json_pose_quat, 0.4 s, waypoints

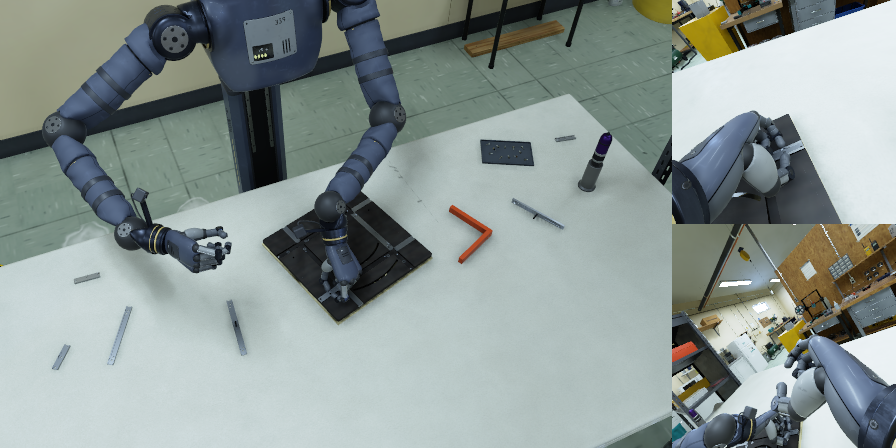R 539 -262 270, 12 98 -15, 95 -7 30, 13, tips 17 27 106, 17 67 108, 7 44 74, -10 40 66, -21 39 59. L 594 -61 16, 4 -32 -95, -97 -25 5, 3, tips 18 -34 106, 19 -59 107, 6 -45 63, -10 -43 56, -22 -42 51. Base. Camera 1427 -424 1369, -58 27 -77, 41 91 0
{"right": {"position": [0.539, -0.262, 0.270], "rotation": [0.354, -0.484, -0.582, -0.549], "gripper": 0.013, "thumb": [0.017, 0.027, 0.106], "index": [0.017, 0.067, 0.108], "middle": [0.007, 0.044, 0.074], "ring": [-0.010, 0.040, 0.066], "little": [-0.021, 0.039, 0.059]}, "left": {"position": [0.594, -0.061, 0.016], "rotation": [0.118, 0.782, -0.601, 0.114], "gripper": 0.003, "thumb": [0.018, -0.034, 0.106], "index": [0.019, -0.059, 0.107], "middle": [0.006, -0.045, 0.063], "ring": [-0.010, -0.043, 0.056], "little": [-0.022, -0.042, 0.051]}, "base": [0.000, 0.000, 0.000]}

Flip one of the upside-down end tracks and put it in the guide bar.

{"right": {"position": [0.540, -0.262, 0.270], "rotation": [0.362, -0.484, -0.579, -0.548], "thumb": [0.017, 0.028, 0.106], "index": [0.018, 0.066, 0.107]}, "left": {"position": [0.596, -0.060, 0.014], "rotation": [0.097, 0.780, -0.604, 0.131], "gripper": 0.000, "thumb": [0.019, -0.041, 0.103], "index": [0.019, -0.056, 0.105], "ring": [-0.010, -0.042, 0.057], "little": [-0.021, -0.041, 0.051]}}
